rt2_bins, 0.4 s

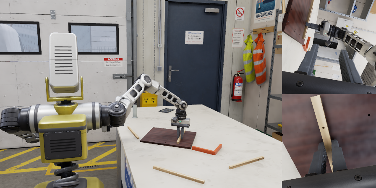R 292 -646 786, 0 0 -100, 53 85 0, 11. L 339 -282 899, 1 -100 -1, 1 -1 100, 40. Base. Camera -982 -120 1301, 96 -21 -17, -21 -98 0

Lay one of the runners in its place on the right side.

0 128 128 127 128 128 128 175 128 128 128 128 128 128 163 128 128 128
